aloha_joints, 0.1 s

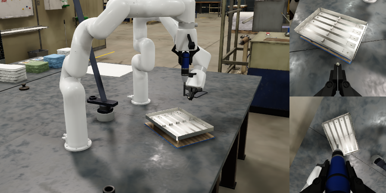R joints 49 15 -6 75 1 90 99, 451 47 1127, 0 -1 -100, -82 -57 0, 38. L joints -56 1 50 140 48 61 -136, 429 232 884, -8 -66 -74, -99 14 -2, 2. Camera 911 -1338 1432, -42 85 -32, 90 44 -1
[-0.970, 0.017, 0.875, 2.448, 0.830, 1.056, -2.373, 0.02, 0.854, 0.260, -0.102, 1.315, 0.016, 1.573, 1.727, 0.42]

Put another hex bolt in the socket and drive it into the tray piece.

[-1.000, 0.245, 0.967, 2.356, 0.838, 1.081, -2.364, 0.00, 0.854, 0.262, -0.102, 1.309, 0.017, 1.578, 1.726, 0.01]
